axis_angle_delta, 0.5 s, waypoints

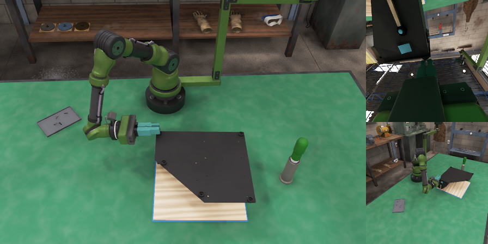R 295 -42 153, 11 99 10, -99 11 0, 6. Camera 1041 -29 1005, -67 7 -74, 8 100 3

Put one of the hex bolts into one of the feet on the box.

position: -0.2 -0.1 -0.2; gripper: 0.0
